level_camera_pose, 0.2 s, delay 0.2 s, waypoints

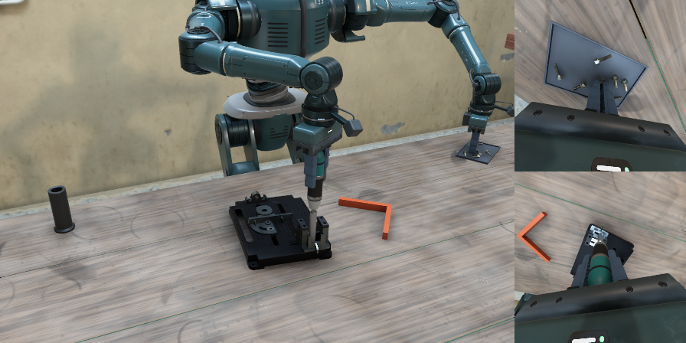R 117 462 877, 0 100 -1, -61 -1 -79, 30. L 673 640 1408, 0 100 0, -46 0 -89, 4. Base. Camera 655, 0 45 89, 100 0 0
R529615469500600499439499421030 L668660602500600500454500411004 B500500500

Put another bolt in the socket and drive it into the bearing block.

R529617469500600500439500421000 L668660602500600500453500412000
